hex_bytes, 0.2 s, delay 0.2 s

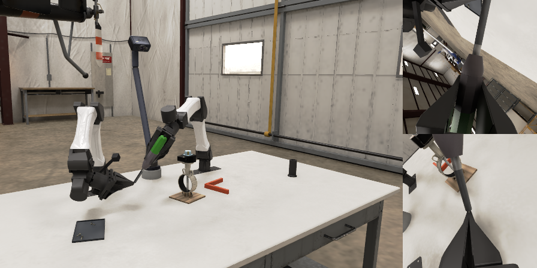R -261 403 1210, 78 48 40, 26 33 -91, 0. L -187 305 1197, -27 35 -90, 84 54 -5, 30. Camera 511, 0 17 99, 100 -2 0

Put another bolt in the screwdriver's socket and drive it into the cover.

7EA7EE81380D806820FFF8178067FA7F4817800BAC
